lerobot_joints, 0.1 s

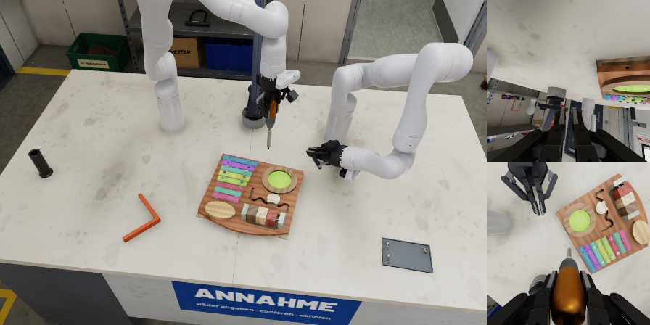R joints 30 29 -58 91 26 73 -41, 226 71 267, 1 2 -100, 77 -64 -1, 34. L joints -26 50 -12 121 -26 65 -24, 244 231 101, -54 -69 -49, 83 -54 -15, 8. Camera 1191 87 1103, -65 -7 -75, -11 99 0
{"right_j1.pos": 29.5, "right_j2.pos": 28.9, "right_j3.pos": -58.2, "right_j4.pos": 90.7, "right_j5.pos": 25.8, "right_j6.pos": 73.5, "right_j7.pos": -41.5, "right_grip.pos": 40, "left_j1.pos": -26.4, "left_j2.pos": 50.0, "left_j3.pos": -11.6, "left_j4.pos": 121.3, "left_j5.pos": -26.0, "left_j6.pos": 64.5, "left_j7.pos": -23.6, "left_grip.pos": 9}

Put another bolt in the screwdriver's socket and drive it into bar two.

{"right_j1.pos": 21.0, "right_j2.pos": 26.5, "right_j3.pos": -59.5, "right_j4.pos": 95.4, "right_j5.pos": 24.1, "right_j6.pos": 71.1, "right_j7.pos": -35.5, "right_grip.pos": 0, "left_j1.pos": -27.9, "left_j2.pos": 48.1, "left_j3.pos": -7.9, "left_j4.pos": 119.4, "left_j5.pos": -26.7, "left_j6.pos": 66.1, "left_j7.pos": -28.4, "left_grip.pos": 11}
